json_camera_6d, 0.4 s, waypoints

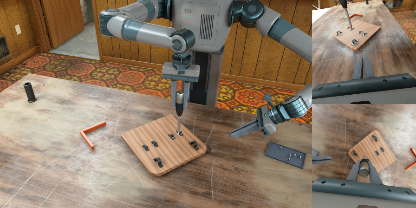R 93 0 1087, 2 82 57, -97 -13 21, 31. L 334 127 1177, -73 45 51, 22 -56 80, 7. Base. Camera 857, -1 -82 -57
{"right": {"position": [0.093, 0.000, 1.087], "rotation": [-0.243, 0.555, -0.795, -0.970, -0.126, 0.209], "gripper": 0.031}, "left": {"position": [0.334, 0.127, 1.177], "rotation": [-0.645, -0.699, -0.307, 0.222, -0.557, 0.800], "gripper": 0.007}, "base": [0.000, 0.000, 0.000]}

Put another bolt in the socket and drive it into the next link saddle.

{"right": {"position": [0.006, 0.023, 1.096], "rotation": [-0.246, 0.557, -0.793, -0.969, -0.130, 0.209], "gripper": 0.022}, "left": {"position": [0.383, 0.141, 1.156], "rotation": [-0.617, -0.774, 0.145, 0.681, -0.432, 0.591], "gripper": 0.009}, "base": [0.000, 0.000, 0.000]}
